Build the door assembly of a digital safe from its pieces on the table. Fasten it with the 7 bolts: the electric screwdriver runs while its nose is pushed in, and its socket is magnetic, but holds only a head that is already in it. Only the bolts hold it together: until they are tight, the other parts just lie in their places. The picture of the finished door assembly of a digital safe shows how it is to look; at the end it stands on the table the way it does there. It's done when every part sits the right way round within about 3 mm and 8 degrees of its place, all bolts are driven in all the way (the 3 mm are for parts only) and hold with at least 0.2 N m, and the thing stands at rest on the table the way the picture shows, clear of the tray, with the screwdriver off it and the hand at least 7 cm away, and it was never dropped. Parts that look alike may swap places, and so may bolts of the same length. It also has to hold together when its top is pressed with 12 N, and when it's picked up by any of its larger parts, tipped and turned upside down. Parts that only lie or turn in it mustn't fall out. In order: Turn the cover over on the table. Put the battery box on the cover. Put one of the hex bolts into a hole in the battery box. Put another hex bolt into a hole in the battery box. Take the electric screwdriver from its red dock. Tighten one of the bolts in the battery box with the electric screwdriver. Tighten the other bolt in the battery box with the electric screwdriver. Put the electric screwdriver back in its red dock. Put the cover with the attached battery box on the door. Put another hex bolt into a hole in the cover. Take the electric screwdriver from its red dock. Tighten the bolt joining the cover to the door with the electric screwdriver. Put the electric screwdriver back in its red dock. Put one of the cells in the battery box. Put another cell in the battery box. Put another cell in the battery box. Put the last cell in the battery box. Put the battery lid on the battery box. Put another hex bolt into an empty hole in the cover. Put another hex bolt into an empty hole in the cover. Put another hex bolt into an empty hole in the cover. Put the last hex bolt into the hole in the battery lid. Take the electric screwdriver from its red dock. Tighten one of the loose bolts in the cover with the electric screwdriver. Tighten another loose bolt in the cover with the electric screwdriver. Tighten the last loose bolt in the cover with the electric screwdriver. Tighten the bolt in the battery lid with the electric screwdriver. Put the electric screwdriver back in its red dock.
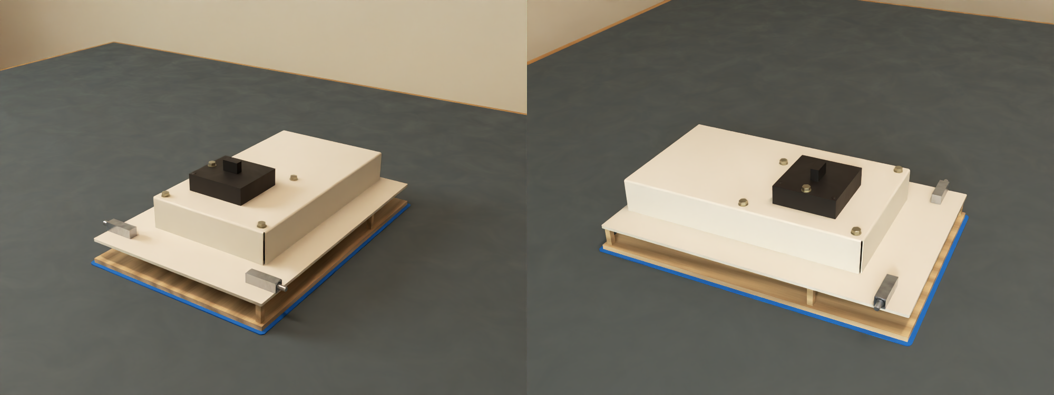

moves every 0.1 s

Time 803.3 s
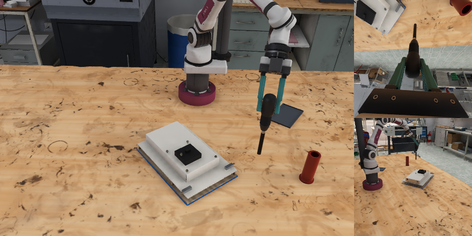C536 R564632432484582445596500472036

R451503496500508501500
R451504495501508500500
R450505495500508500500
R450505496500508501500
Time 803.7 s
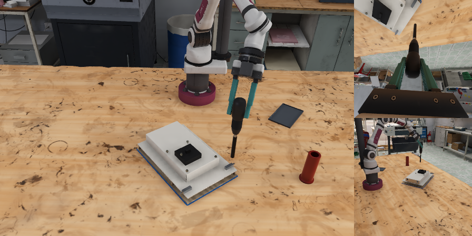C536 R543634430478582447592500461036

R450506497500508501500
R451506497500508500500
R452505496500507500500
R455504497500507501500
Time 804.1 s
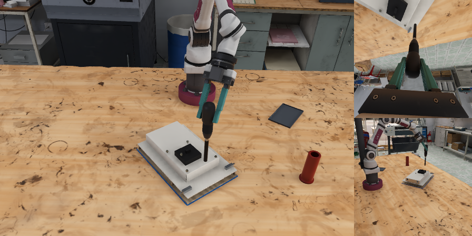C536 R521637429473582450587500451036

R462503498500506501500
R476506499500504501500
R489509500
R496507500500501500500
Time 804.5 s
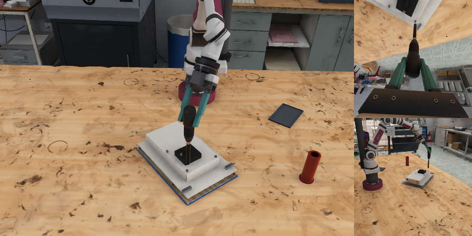C536 R511639428469582452584500447036

hold
hold
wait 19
R500500500
R500502500
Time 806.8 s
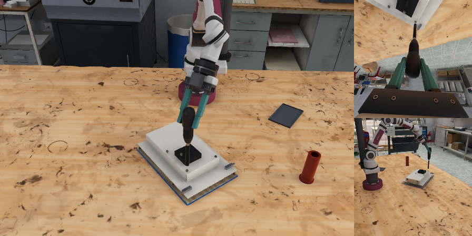C536 R510640428469582452584500446036

R500504500
R500505499
R499505499
R499505500
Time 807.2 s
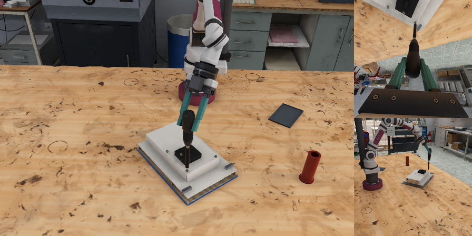C536 R510643428469582452584500446036

R500505501
R501505500
R501504500
R500503500
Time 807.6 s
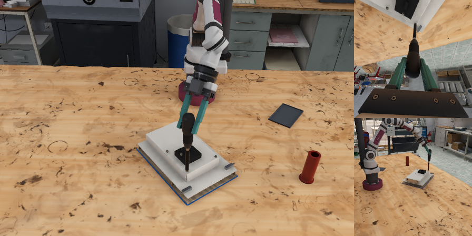C536 R510645428469582452584500446036

hold
R500501500
R500501500
R500502500
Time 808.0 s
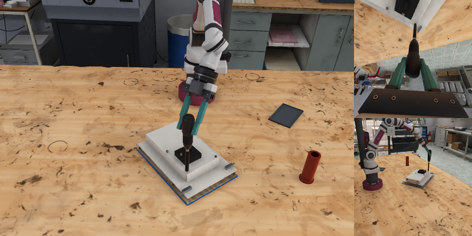C536 R510646428469582452584500446036

hold
R500503500
R500504501
hold
R500503500
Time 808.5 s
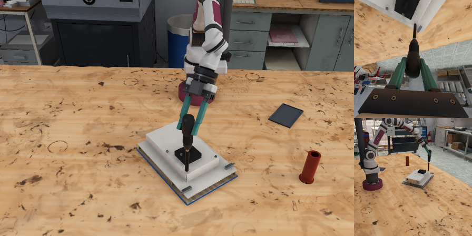C536 R510646428469582452584500446036

R500504500
hold
hold
R500503500
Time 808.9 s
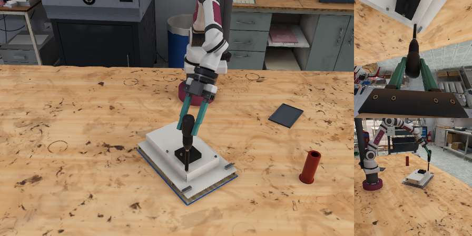C536 R510646428469582452584501446036

hold
R500503500
R500503500
R500503500
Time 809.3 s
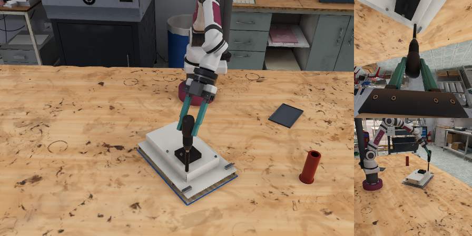C536 R510647428469582452584500446036

hold
R500503500
R500504499
hold
